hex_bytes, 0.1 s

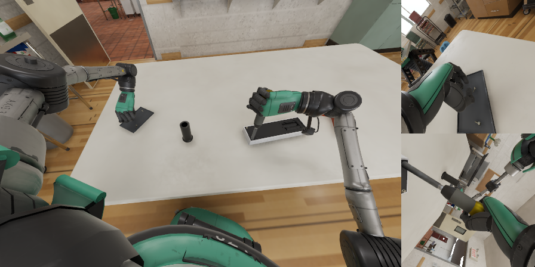R 152 304 363, -50 19 85, -86 2 -51, 0, tips 36 64 103, 20 36 70, 5 35 69, -9 32 63, -22 32 59. L -366 474 439, -1 100 -3, 24 3 97, 4, tips 18 -33 106, 18 -61 107, 6 -43 74, -10 -41 66, -22 -39 60. Base. Head 20 46. Camera 497, -4 81 58, 100 5 0

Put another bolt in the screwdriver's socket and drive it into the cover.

800800800800800800FFF7F58207F38008008008008008008008008007F88027F4800800800800800800F5E800800800800800800800800800800800800800800800800800800800800
